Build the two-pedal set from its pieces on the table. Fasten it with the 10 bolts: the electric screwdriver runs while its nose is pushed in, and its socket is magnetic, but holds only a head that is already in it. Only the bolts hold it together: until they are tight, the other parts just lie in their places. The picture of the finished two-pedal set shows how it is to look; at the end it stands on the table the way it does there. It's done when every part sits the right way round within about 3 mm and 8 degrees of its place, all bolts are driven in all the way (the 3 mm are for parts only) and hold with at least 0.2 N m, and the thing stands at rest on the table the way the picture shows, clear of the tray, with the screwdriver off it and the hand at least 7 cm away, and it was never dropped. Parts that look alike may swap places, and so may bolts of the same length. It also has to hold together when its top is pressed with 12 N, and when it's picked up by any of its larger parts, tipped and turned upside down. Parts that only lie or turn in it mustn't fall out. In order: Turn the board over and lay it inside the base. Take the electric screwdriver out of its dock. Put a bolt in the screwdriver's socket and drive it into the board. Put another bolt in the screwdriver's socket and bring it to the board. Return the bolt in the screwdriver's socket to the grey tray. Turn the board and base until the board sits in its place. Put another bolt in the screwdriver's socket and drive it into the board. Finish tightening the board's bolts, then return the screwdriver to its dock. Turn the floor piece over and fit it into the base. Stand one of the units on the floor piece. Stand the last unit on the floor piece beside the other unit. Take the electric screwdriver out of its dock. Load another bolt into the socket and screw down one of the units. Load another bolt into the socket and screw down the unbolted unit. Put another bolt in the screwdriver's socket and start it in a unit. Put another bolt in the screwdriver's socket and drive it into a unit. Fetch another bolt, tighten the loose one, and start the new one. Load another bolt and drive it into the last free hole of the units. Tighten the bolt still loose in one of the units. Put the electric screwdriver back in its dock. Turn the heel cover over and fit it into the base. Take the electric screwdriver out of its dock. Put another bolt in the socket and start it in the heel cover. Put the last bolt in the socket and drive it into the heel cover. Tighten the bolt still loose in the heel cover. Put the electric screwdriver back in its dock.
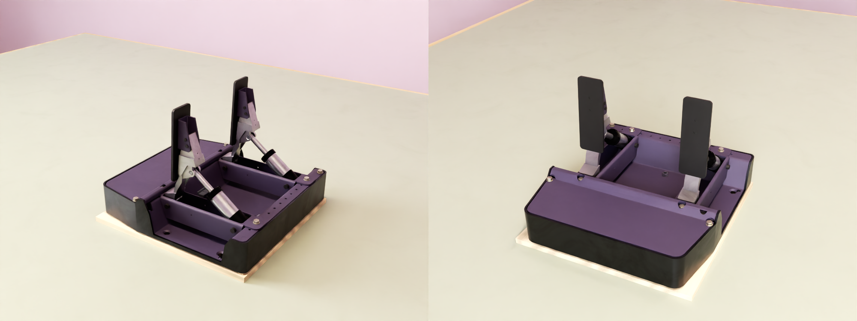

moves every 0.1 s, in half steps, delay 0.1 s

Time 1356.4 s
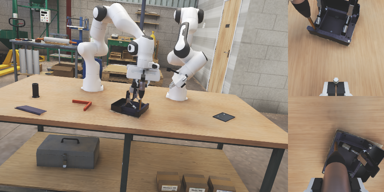C517 R502585564500600499400500502037e431484647 L546587585436577501502500600002e575469673

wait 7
R499506503
R499504503
R499502503
R501500502
R501498502
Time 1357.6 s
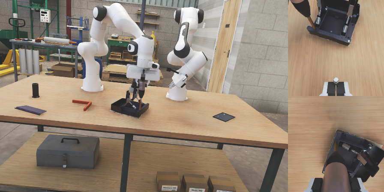C517 R502585564500600499400500502037e431484647 L546587585436577501502500600002e575469673

hold
R500498500
hold
hold
hold
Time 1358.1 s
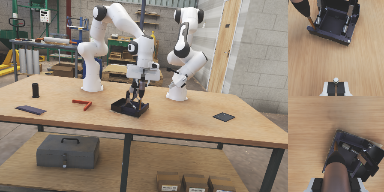C517 R502584564500600499400500502037e431484647 L546587585436577501502500600002e575469673

hold
hold
hold
hold
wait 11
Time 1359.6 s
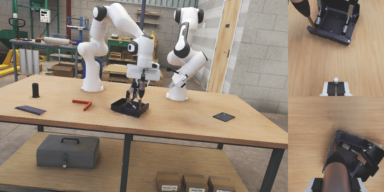C517 R502584564500600499400500502037e431484647 L546587585436577501502500600002e575469673

hold
R500496500
R500492500
R500486500
R501476504501500497500
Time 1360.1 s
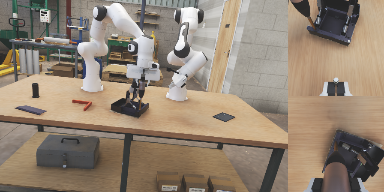C517 R502584564500600499400500502037e431484647 L546587585436577501502500600002e575469673

R503466508501500491500
R506456517500500483500
R511442526499500473500
R517432536497500461500
